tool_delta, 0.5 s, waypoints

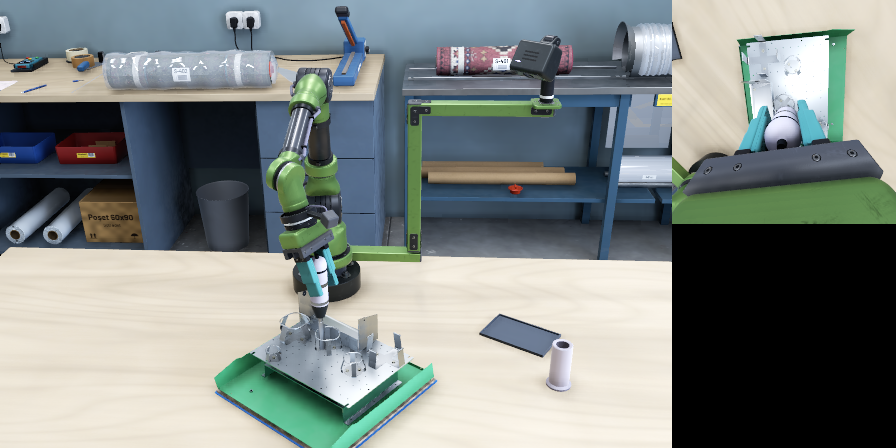R -52 683 1187, 27 94 -19, -58 0 -81, 38. Camera 907, -2 42 91, 100 4 0

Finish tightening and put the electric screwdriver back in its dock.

R503500492500500500490
